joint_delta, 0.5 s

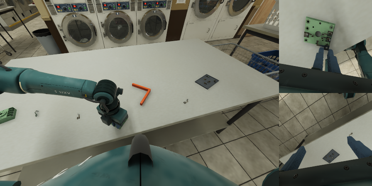R joints -5 118 21 93 119 -102 13, 369 -453 345, 0 0 -100, 0 100 0, 110. L joints 90 36 -106 124 -99 77 60, 336 105 45, 0 0 -100, -48 -88 0, 12. Torso joints 315. Base. Head 0 46. Camera 110 1 484, 69 0 -72, 1 -100 0

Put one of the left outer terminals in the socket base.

L485492488487483493488498 B500500500
